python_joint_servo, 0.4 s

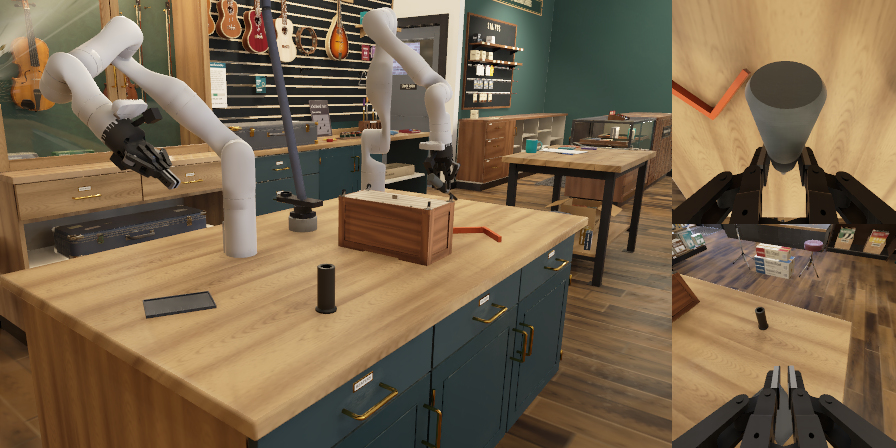R joints -129 45 -66 94 -11 68 98, 270 -694 291, 71 30 -64, 39 -92 0, 8. L joints 53 15 55 130 -4 41 -87, 347 346 156, 1 18 -98, -100 0 -1, 30. Camera 1226 -1304 464, -62 75 -24, 77 64 1
right.servo_j([-2.249, 0.777, -1.151, 1.643, -0.196, 1.180, 1.702])
right.gripper.move(0.008)
left.servo_j([0.922, 0.264, 0.964, 2.261, -0.063, 0.714, -1.510])
left.gripper.move(0.030)

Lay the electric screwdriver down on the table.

right.gripper.move(0.009)
left.servo_j([0.913, 0.603, 0.994, 2.397, 0.010, 0.388, -1.601])
left.gripper.move(0.000)
